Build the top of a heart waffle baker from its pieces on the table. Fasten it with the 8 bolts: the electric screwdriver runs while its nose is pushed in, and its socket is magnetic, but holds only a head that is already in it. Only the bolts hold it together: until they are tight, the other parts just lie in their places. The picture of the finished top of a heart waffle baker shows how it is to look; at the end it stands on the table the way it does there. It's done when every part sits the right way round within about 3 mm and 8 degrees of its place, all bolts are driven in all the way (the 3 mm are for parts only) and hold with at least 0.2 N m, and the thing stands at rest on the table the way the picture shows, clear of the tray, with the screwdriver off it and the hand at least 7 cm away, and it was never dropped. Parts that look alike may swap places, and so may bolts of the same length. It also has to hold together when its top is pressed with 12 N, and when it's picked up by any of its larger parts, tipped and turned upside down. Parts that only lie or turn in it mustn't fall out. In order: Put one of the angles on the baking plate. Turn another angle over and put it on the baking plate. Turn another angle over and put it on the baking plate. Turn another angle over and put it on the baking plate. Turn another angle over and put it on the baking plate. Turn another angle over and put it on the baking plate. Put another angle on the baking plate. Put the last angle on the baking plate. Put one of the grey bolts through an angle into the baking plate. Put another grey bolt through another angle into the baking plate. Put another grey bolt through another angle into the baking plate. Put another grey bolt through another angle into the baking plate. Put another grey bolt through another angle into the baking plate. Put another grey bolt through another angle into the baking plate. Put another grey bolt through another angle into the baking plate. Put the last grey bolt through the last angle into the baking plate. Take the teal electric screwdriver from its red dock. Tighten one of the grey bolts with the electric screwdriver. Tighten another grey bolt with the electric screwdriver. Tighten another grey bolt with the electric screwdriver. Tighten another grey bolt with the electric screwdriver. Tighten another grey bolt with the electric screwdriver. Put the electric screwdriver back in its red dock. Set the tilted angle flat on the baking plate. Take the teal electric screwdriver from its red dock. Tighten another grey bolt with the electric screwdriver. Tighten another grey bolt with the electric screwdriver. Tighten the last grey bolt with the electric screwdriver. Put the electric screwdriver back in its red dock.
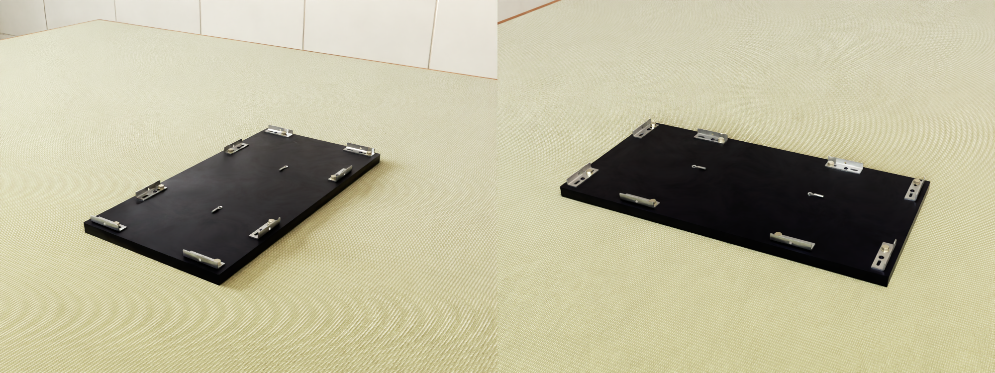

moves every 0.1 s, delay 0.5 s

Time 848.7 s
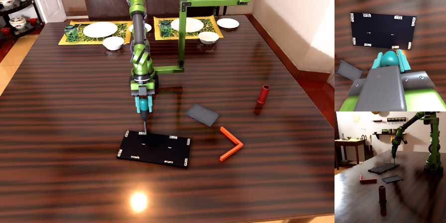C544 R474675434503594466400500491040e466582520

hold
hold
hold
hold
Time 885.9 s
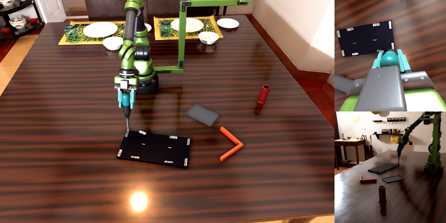C544 R454674440493589454401500513040e465581531

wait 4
R500499499
hold
hold
R499500500
hold
R500499500
hold
R500500500
R500500500
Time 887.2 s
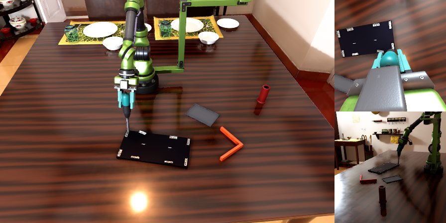C544 R454674439493589454401500513040e465581531

hold
hold
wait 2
R500500500
hold
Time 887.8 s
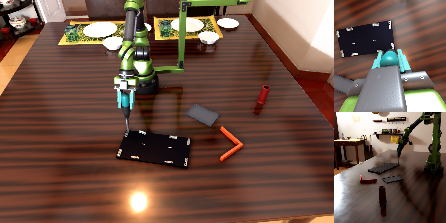C544 R454674439493589454401499513040e465581531

hold
hold
hold
R500500501
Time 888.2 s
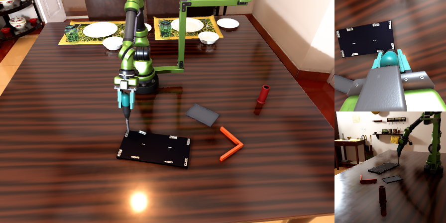C544 R454674439493589454401500513040e465581531

hold
R500501502
R500501502500500500500
R501501502
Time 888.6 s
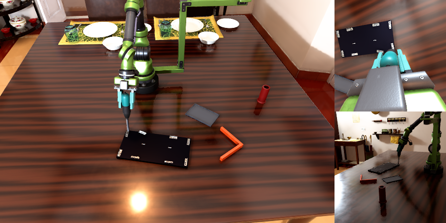C544 R454675439493589454401499513040e465581530

R501501502
hold
hold
hold
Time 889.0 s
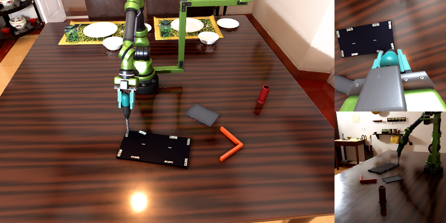C544 R454675440493588454401499513040e465581531

hold
hold
hold
hold
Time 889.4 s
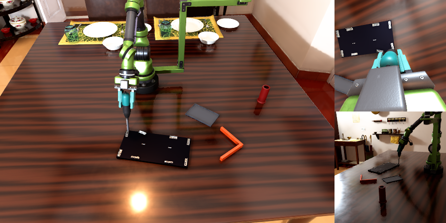C544 R454675440493588453401499513040e465581532

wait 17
R500500501
R500500502499500500500
R501500502498500500500
R501500502497500500500
R500500503496500501500
R500500503496500501500
R501500503496500500500
R501500503496499500500
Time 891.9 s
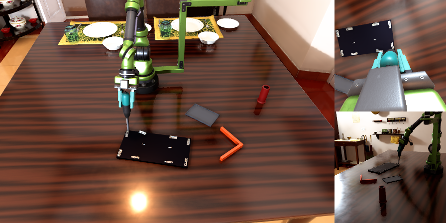C544 R454675441493588453401499513040e465581532

R500500503497499501500
R500500502498500500500
hold
R501500500499500500500
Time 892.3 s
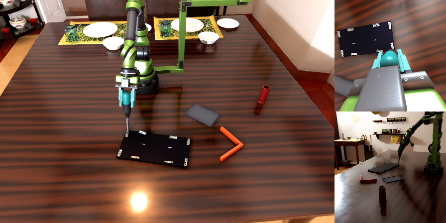C544 R454675442492585448401499514040e466581535

hold
hold
R500499500
hold
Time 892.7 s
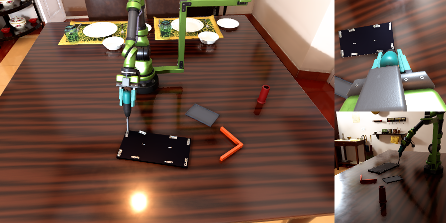C544 R455675443492583444401499513040e466582538

hold
hold
hold
hold
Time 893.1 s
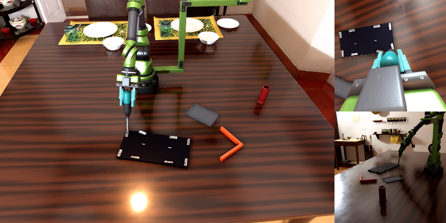C544 R455675444492582444401499513040e466582538

hold
hold
hold
hold
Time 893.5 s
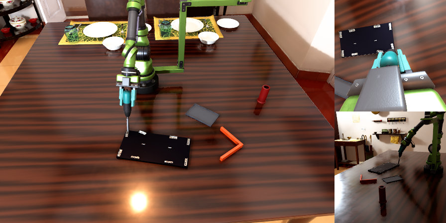C544 R455675444492582444401499513040e466582538

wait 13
R500499501
R500497501
R500494501
R500493499500500500500
R500495497502500500500
R500495494505500499500
R499494490507500499500
R498494487509500499500
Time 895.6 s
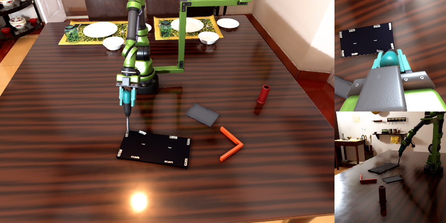C544 R455675444492582444401499513040e466582539

R498494485510500498500
R498494486510500498500
R498495487508500499500
R499496491505500500500
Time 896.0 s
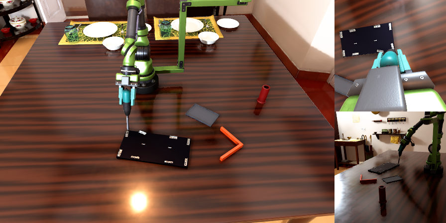C544 R455673443492584446401499513040e466582538

R499497495503500500500
hold
hold
hold
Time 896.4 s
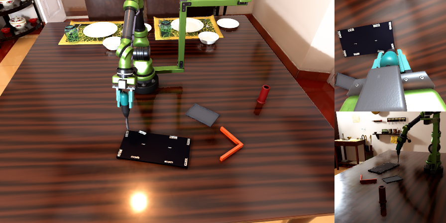C544 R454670436495592461401500513040e465581527

hold
hold
hold
hold
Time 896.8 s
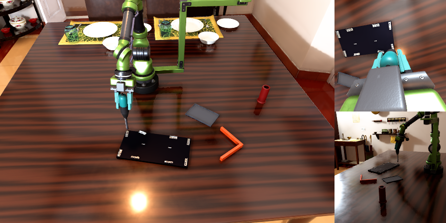C544 R453670434495594466401499513040e464581522

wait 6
R500499500501500500500
hold
hold
R500499500
hold
hold
hold
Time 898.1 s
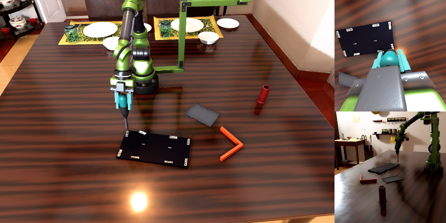C544 R453669434495594467401499513040e464581522

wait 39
R500498499
R499498497
R498498491
R497499484
R496500475
R495500467
R493499463499501500500
R492499463
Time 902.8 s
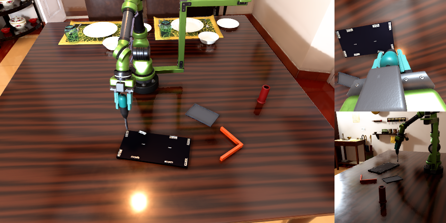C544 R453669432495594467401499513040e464581522

R493499468
R495498474
R497498483
R498499491
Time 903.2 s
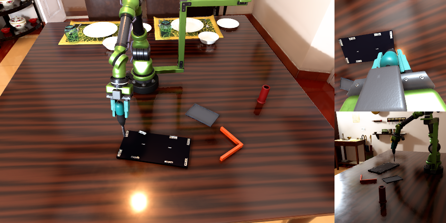C544 R451669420495594467401499513040e464583511

R499499496
hold
hold
hold
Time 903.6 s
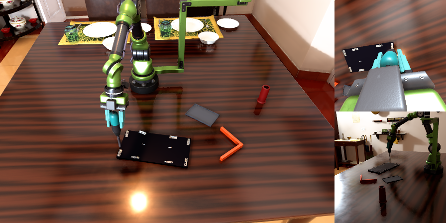C544 R448669408495594467401499514040e462587499

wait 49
R501499501499500500500
R501500503498500500500
R502501506495500501500
R502504510492500501500
R503506513490500501500
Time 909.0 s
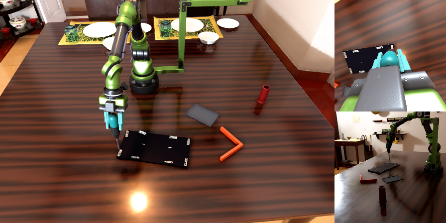C544 R448669405495594467401499514040e462588497

R503507514489500502500
R503507513489500502500
R502507512491500502500
R501504509494500501500
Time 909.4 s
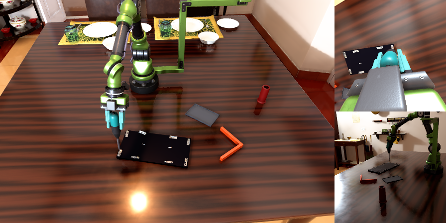C544 R449670407494592461401499514040e462587499

R500502505497500501500
R500500502
R500499501499500500500
R500499500
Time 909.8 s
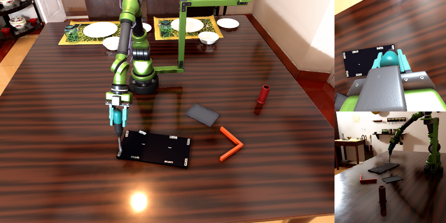C544 R450674413492584446401499514040e463584508

hold
hold
hold
hold
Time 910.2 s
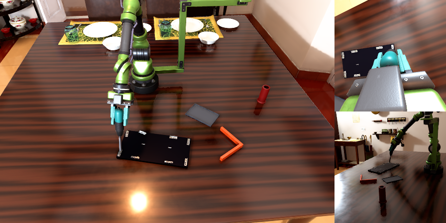C544 R450675415491582443401499514040e464583511

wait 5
R501499501
R501500501
hold
hold
hold
hold
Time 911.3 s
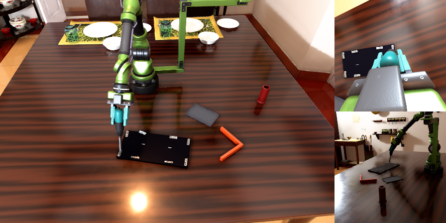C544 R450675415491581442401499514040e464583511

R500500500
hold
hold
hold
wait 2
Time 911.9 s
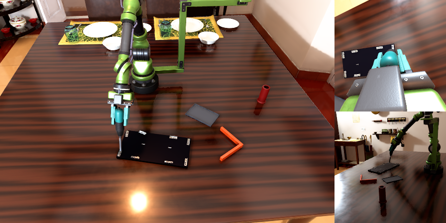C544 R450675415491581442401499514040e464583511

hold
R500500500
hold
R500499499
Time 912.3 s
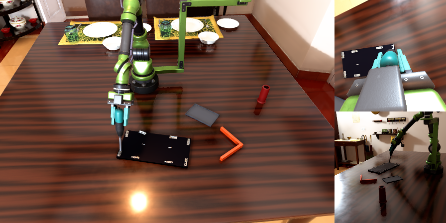C544 R450675415491581442401499514040e464583511

hold
R500500498
hold
R500499499
R500499499
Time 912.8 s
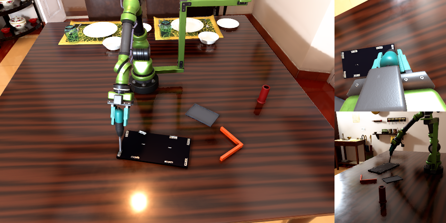C544 R450676415491581442401499514040e464583511

hold
hold
hold
hold
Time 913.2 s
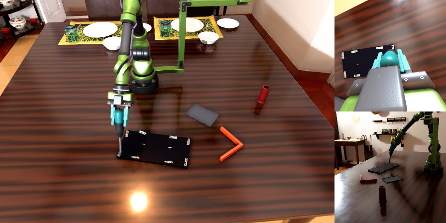C544 R450675415491582443401499514040e464583510

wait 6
R500499499
R500499498500500500500
R499499496503500499500
R499499494505500499500
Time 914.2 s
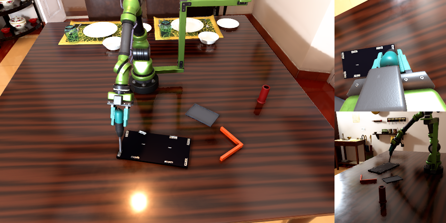C544 R450675415491582443401499514040e464583510

R498499492507500499500
R498500491508500499500
R498500491508500499500
R498501491508500498500
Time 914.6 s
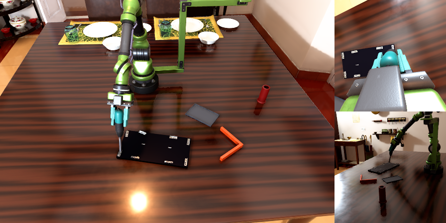C544 R450675414491582444401499514040e464584510

R498501492508500498500
R499502493508500499500
R500502495506500499500
R500501498
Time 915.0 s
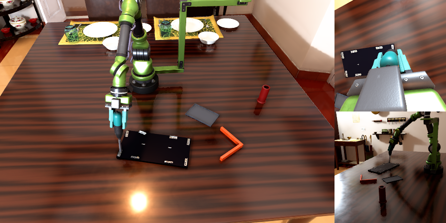C544 R449675411492587451401499514040e463585504

hold
R501500500
hold
hold
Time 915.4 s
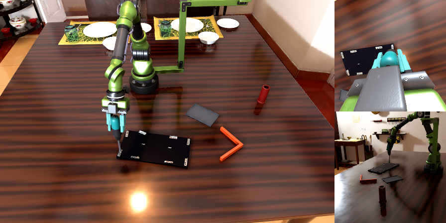C544 R448675407494593464401499514040e462588497

hold
hold
hold
hold
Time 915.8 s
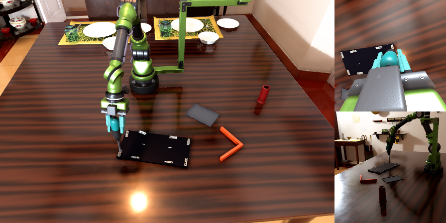C544 R448675406495594466401499514040e462589496

hold
hold
hold
hold
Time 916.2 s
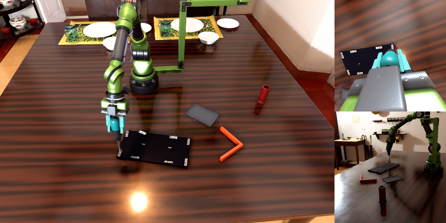C544 R448675406495594466401499514040e462589496

hold
hold
hold
hold
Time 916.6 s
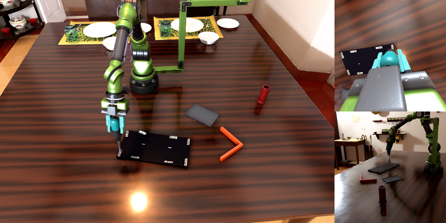C544 R448675406495594466401499514040e462589496

hold
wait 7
R500500501
R500502501
hold
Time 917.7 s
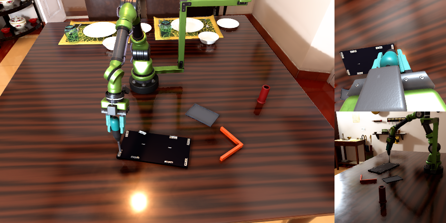C544 R448675406495594466401499514040e462589496

R500503501
hold
R500503501
hold
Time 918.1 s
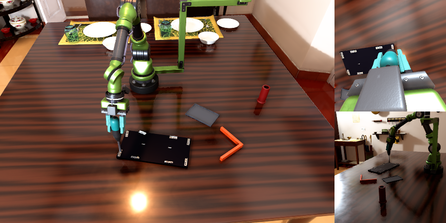C544 R448675406495594466401499514040e462589496

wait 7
R500501501
R500500501
R500500501
R500500501
R500499501
hold
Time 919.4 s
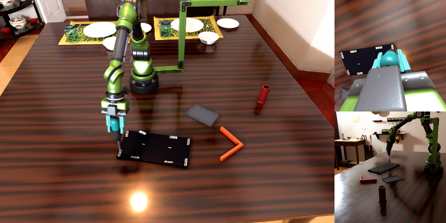C544 R448675406495594465401500514040e462589496

hold
R501499500501500500500
hold
hold
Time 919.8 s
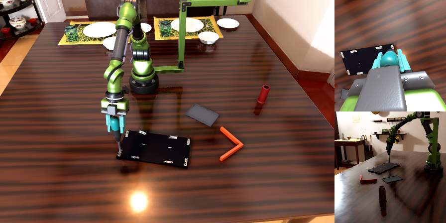C544 R448675406495594465401500514040e462588496

hold
hold
hold
hold
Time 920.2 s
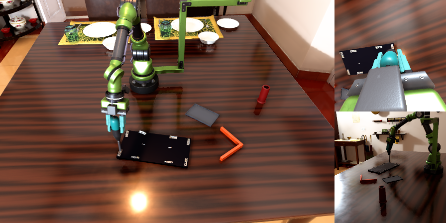C544 R449674406495594467401499514040e462588496

hold
R500500500
R500502500
R500503500
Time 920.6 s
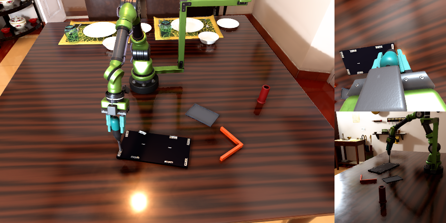C544 R449675406495594467401499514040e462589496

R501502500
R501503500
hold
R500503500
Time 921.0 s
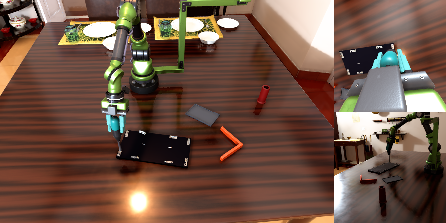C544 R449675406495594467401499514040e462589496

R500504500
hold
hold
hold
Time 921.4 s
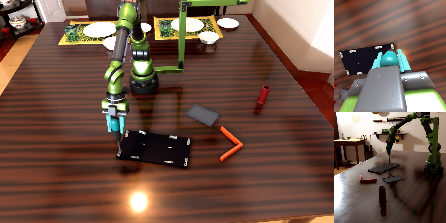C544 R449675406494594467401499514040e462589495

hold
hold
hold
R501501500
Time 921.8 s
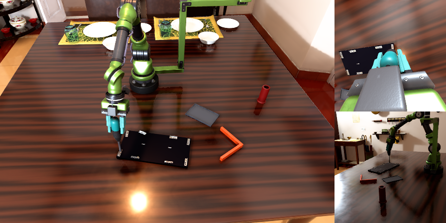C544 R449675406494594467401499514040e462589495

hold
R501501500
R500500500
hold
